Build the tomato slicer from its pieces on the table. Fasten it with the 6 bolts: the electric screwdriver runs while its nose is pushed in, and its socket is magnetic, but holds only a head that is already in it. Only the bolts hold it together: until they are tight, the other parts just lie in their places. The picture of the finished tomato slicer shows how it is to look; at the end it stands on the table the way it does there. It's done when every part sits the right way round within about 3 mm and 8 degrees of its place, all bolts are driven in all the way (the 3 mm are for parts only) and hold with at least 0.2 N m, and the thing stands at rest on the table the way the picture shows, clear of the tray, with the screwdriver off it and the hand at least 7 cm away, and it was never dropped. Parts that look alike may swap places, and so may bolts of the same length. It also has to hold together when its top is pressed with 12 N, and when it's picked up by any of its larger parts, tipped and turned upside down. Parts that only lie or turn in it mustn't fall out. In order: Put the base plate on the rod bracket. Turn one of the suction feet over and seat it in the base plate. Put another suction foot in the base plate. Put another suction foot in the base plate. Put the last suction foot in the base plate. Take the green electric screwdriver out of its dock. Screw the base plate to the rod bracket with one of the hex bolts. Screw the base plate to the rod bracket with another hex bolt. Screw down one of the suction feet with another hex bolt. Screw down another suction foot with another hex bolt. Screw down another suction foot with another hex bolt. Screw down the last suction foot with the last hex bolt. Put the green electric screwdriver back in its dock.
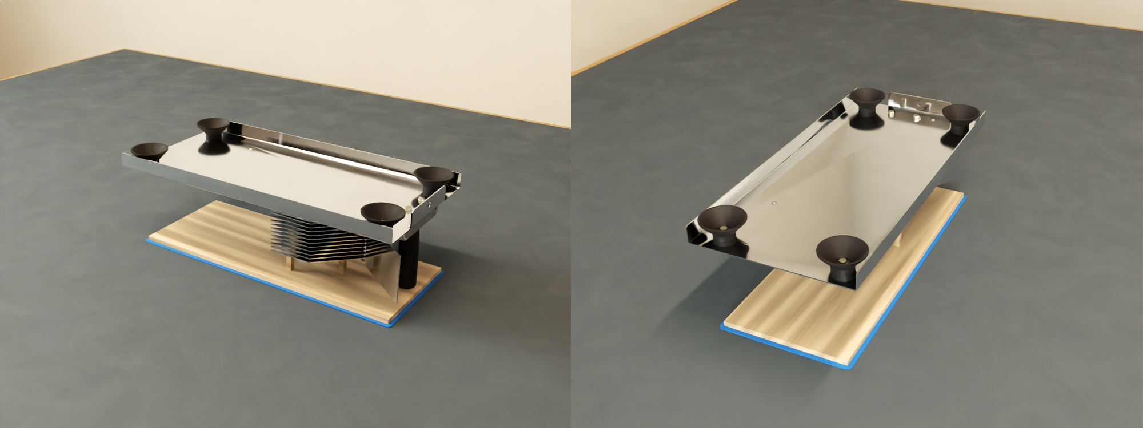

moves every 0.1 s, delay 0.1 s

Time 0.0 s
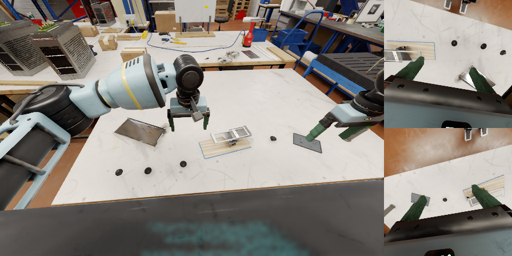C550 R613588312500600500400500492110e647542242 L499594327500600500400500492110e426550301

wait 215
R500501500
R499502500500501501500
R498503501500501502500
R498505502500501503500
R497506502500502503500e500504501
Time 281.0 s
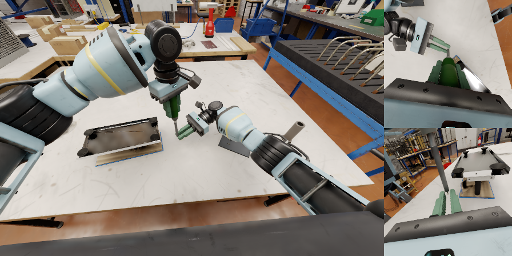C550 R485612331419519444443500582012e560583293 L485578332500600500434500425031e422544292

hold
hold
hold
hold
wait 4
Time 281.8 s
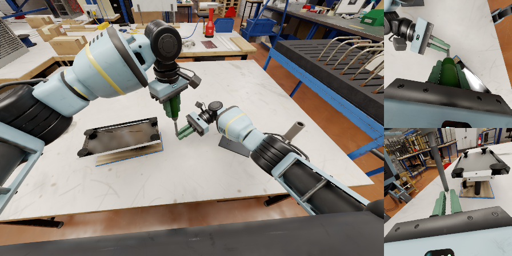C550 R485612331419519444443500582012e560583293 L485578332500600500434500425031e422544292

hold
hold
hold
hold
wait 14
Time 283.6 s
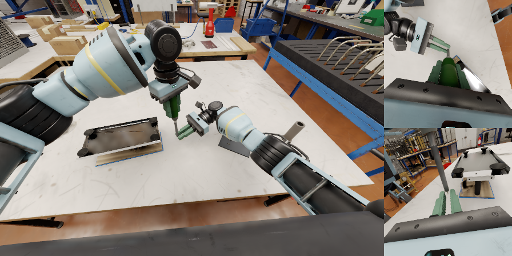C550 R485612331419519444443500582012e560583293 L485578332500600500434500425031e422544292

hold
hold
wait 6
R502500500 L500498500
R504499502 L500496500e499494499
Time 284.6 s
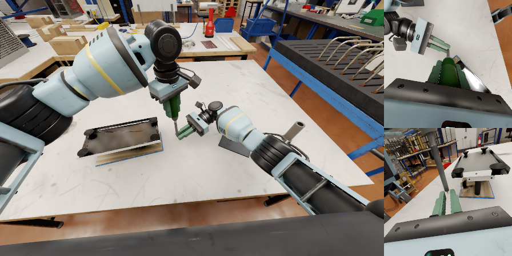C550 R485612331419519444443500582012e560583293 L485578332500600500434500425031e422544292

R509499505500501499500 L498492500e496488499
R514499508501502496500 L493489501e492483498
R521502509502504491500 L486490503500500500500e487482496
R525502508503506487500 L478489507
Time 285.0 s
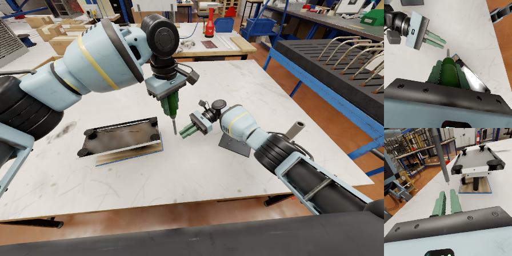C550 R492612334419526448446502584012e566582293 L482574332500600500434500425031e419537291

R529508505503509483500 L470496510
R531508504504510480500 L464500513e479499493
R532507503504511478500 L464501513
R533506503504511478500 L467500511
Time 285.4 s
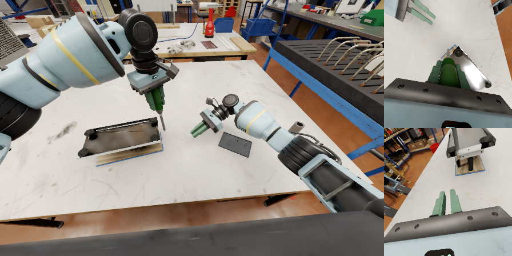C550 R503616336422548459459510591012e581583291 L469574337500600500434500425031e412537289

R535507504504511478500 L474500508
R536506505505511478500 L483499505
R536507504505511477500e528480498 L491500503
R535508503504510477500 L497499501
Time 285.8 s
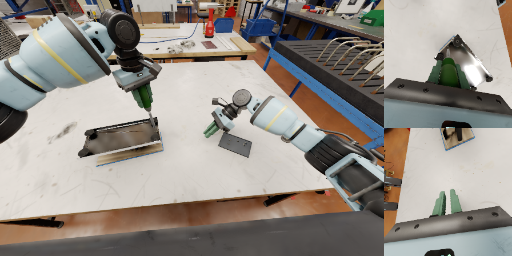C550 R519619338438575476480514597012e597577289 L459574340500600500434500425031e407538287

R534507504504510478500
R533505505504511478500
R534504504504511478500
R535503503504511477500
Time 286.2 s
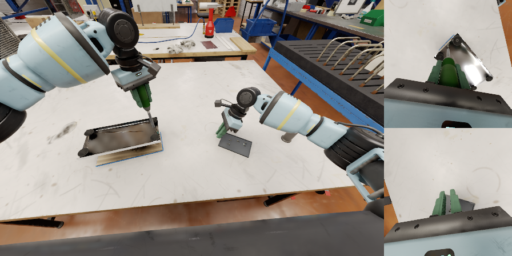C550 R534621339464593490501511599012e605569288 L459574340500600500434500425031e406538287

R534503502504510479500
R531503502504509481500
R524503502503507485500e502491502
R515501501502504490500
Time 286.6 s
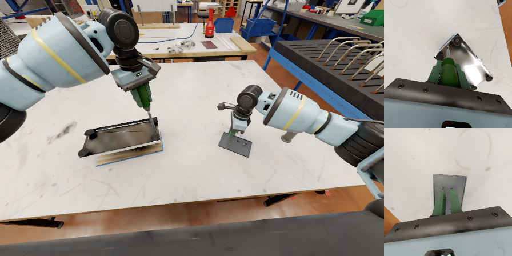C550 R548622340493600499518502598012e608565288 L459574340500600500434500425031e406538287

R509500501501502494500
R503500500500501498500
hold
R500500500
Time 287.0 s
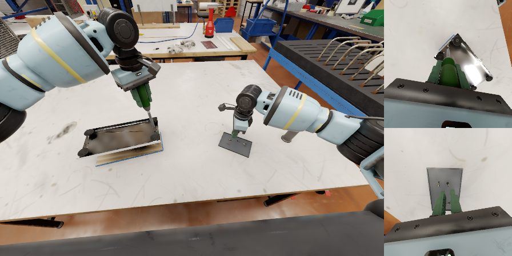C550 R552622341500600500521500598012e608563289 L459574340500600500434500425031e406538287

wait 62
L500500500
L500502500
L500504500
L500505500
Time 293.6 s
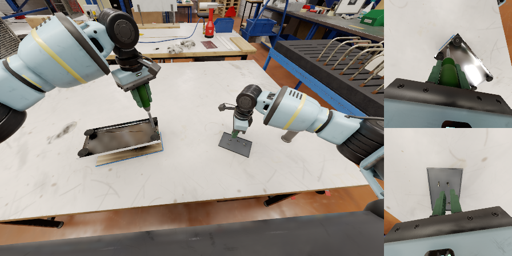C550 R552622341500600500521500598012e608563289 L459574340500600500434500425031e406538287

L500505500
L500504500
L500502500
hold
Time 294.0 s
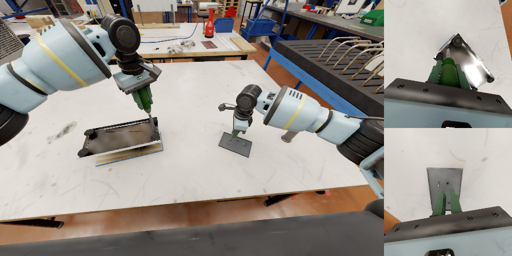C550 R552622341500600500521500598012e608563289 L459577340500600500434500425031e406539287

hold
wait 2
L500499499e498497499
L500500499
L500501499
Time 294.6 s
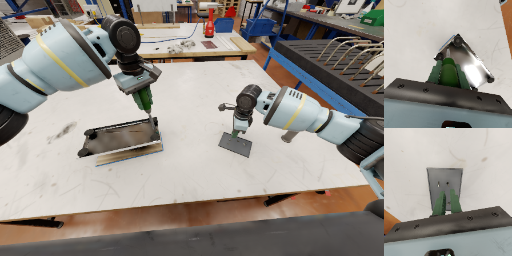C550 R552622341500600500521500598012e608563289 L459577340500600500434500425031e406538286

L500501499
hold
L499501500
L500502500
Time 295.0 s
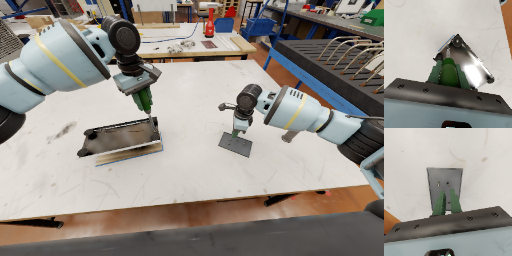C550 R552622340500600500521500598012e608562289 L459577340500600500434500425031e405538286

hold
L500501500
L500501500
L501501499
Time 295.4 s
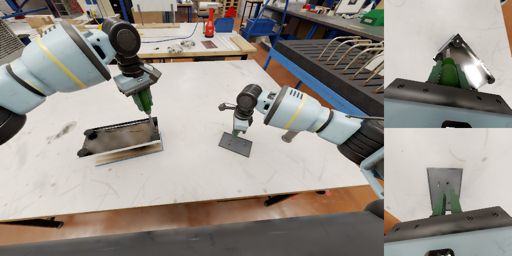C550 R552622340500600500521500598012e608562289 L459578340500600500434500425031e405539286

L501501499
L500501499
L500501500
L500501500
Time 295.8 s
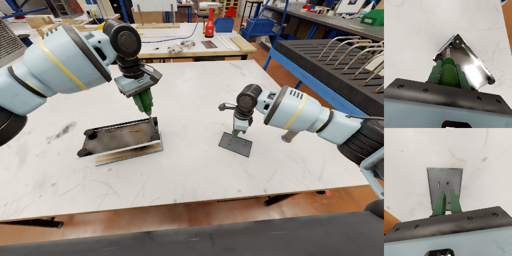C550 R552622340500600500521500598012e608562289 L459579340500600500434500425031e405539286

L500501500
L500501500
hold
hold
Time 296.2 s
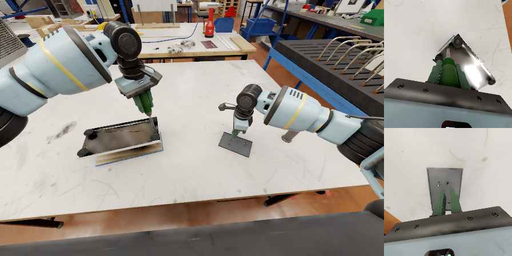C550 R552622340500600500521500598012e608562289 L459580340500600500434500425031e405540286

hold
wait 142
R498498500500497500500 L500498500
R496494500500494501500 L500496499
R493488500500489501500 L499492499
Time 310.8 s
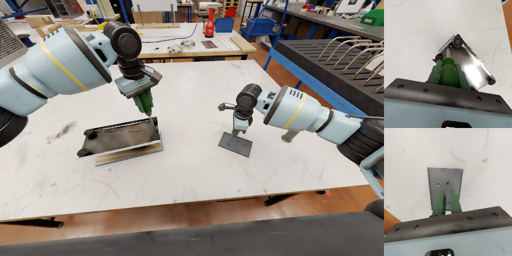C550 R551621340500600500518500598012e608562289 L459580340500600500434500425031e405540286

R490483499501483502500 L499487500
R485479499501478503500 L497480500
R483478499501475503500e494488506 L495475500e498481497
R482477500501473502500 L486474498e491476493
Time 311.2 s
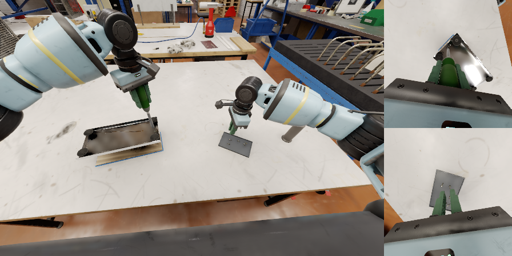C550 R546613340496600501490499599012e607560290 L458573340500600500434500425031e405537286

R482477500502473502500 L477476496
R481478499502474503500 L468483495e479487487
R480478499502474503500 L462489494e473486482
R479484500502474503500 L457494492
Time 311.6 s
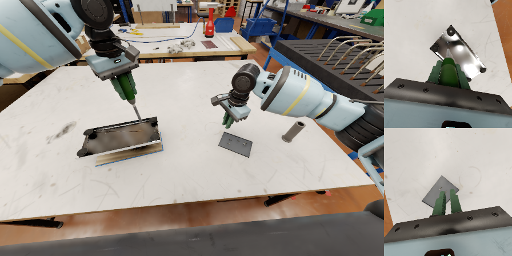C550 R537603340492600501451495587012e604555293 L446564338500600500434500425031e399529282

R477490500503474503500 L455496491
R475496499503474502500 L457499491
R472498499503474502500 L462497492e478500481
R471500500504474503500 L473497494
